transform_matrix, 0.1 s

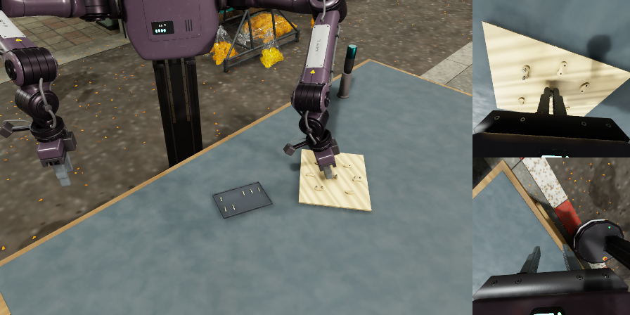R 504 -331 156, 0 0 -100, -100 0 0, 44. L 528 380 25, 4 33 -94, -99 17 2, 6. Base. Camera 1271 -79 772, -75 18 -64, 24 97 -1
right matrix: -0.002 -1.000 0.001 0.504 -1.000 0.002 0.002 -0.331 -0.002 -0.001 -1.000 0.156; gripper: 0.044
left matrix: -0.168 -0.985 0.035 0.528 -0.927 0.170 0.333 0.380 -0.334 0.023 -0.942 0.025; gripper: 0.006
base: 0.000 0.000 0.000

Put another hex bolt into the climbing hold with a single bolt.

right matrix: -0.002 -1.000 0.001 0.504 -1.000 0.002 0.003 -0.331 -0.003 -0.001 -1.000 0.156
left matrix: -0.168 -0.985 0.034 0.529 -0.927 0.170 0.333 0.379 -0.334 0.025 -0.942 0.024; gripper: 0.021
